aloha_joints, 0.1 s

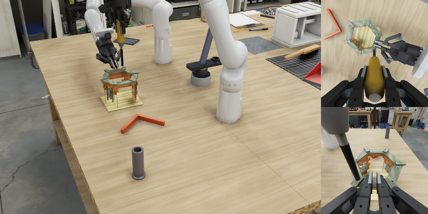R joints -44 71 -67 119 -13 20 106, 426 -69 155, -3 91 -41, 100 3 0, 8. L joints 52 27 5 69 -2 84 -65, 389 -55 322, 1 0 -100, 29 -96 0, 30. Camera 864 1395 827, -36 -78 -51, -91 42 0
[0.910, 0.470, 0.085, 1.196, -0.039, 1.470, -1.130, 0.35, -0.766, 1.245, -1.176, 2.083, -0.222, 0.349, 1.846, 0.09]

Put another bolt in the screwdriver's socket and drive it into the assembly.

[0.913, 0.470, 0.085, 1.196, -0.037, 1.470, -1.132, 0.00, -0.766, 1.244, -1.176, 2.082, -0.222, 0.349, 1.846, 0.11]
